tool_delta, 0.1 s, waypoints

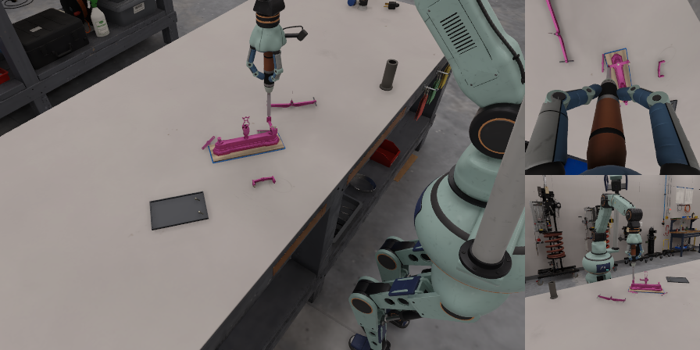R 12 607 955, 1 100 -3, -46 -2 -89, 22, tips 0 -26 145, 14 7 142, -15 7 142. Base. Camera 836, 0 73 69, 100 1 0

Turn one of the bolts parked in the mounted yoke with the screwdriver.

R500500498500500498485t500530483i483480484m518481485 B500500500
